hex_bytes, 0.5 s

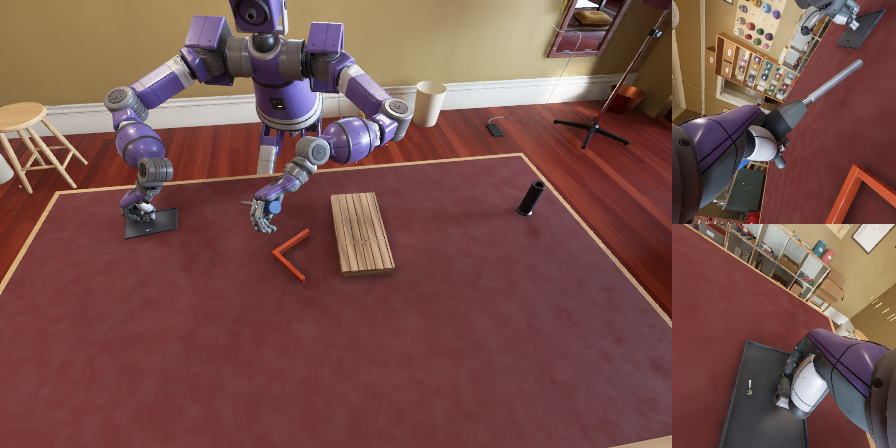R -592 791 744, 0 100 -1, -100 0 6, 0, tips 18 36 106, 19 59 107, 6 44 74, -10 41 66. L -157 646 591, -3 83 -55, 90 26 34, 0, tips 19 -68 114, 22 -74 125, 5 -42 121, -13 -61 121. Base. Camera 789, 1 73 68, 100 -2 0

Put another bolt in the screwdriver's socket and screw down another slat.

800800800800800800FE780D8377D88047C57EE8057FD7BF8008017C2800800800800800800FFF800800800800800800800800800800800800800800800
